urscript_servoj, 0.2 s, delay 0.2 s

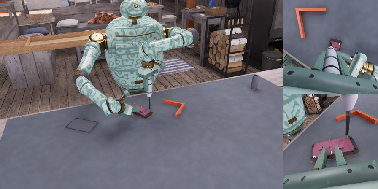R joints 79 28 -77 61 -85 108 -136, 514 -87 797, -53 68 -50, 79 62 1, 23. L joints 117 8 -97 82 -110 105 78, 528 -8 927, 0 0 -100, 62 -79 0, 31. Torso joints 206. Base. Camera 1671 -249 1503, -87 15 -47, 20 98 -5
servoj([1.3755, 0.4803, -1.3490, 1.0717, -1.4831, 1.8842, -2.3751]) # right
rq_move(201) # right
servoj([2.0366, 0.1483, -1.6911, 1.4386, -1.9212, 1.8259, 1.3581]) # left
rq_move(182) # left
set_torso([0.206])
set_base([0.000, 0.000, 0.0000])

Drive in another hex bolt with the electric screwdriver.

servoj([1.3736, 0.4805, -1.3482, 1.0751, -1.4828, 1.8814, -2.3721]) # right
servoj([2.0327, 0.1493, -1.6930, 1.4390, -1.9239, 1.8226, 1.3594]) # left
rq_move(205) # left
